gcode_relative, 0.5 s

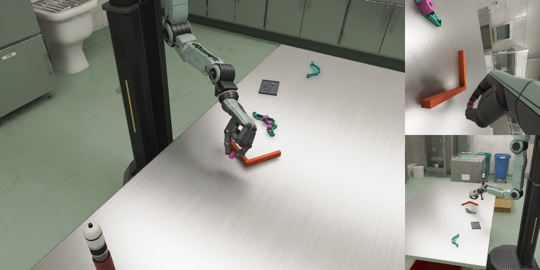R 436 -345 810, -8 -66 -74, 98 -17 5, 4, tips 19 41 147, 21 74 149, 9 54 76, -13 51 67. Base. Camera 694 -1130 1542, -33 71 -63, 91 41 -1

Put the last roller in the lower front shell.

G91 G1 X1.6 Y51.9 Z11.0 A14.5 B-5.5 C10.0 S0.0
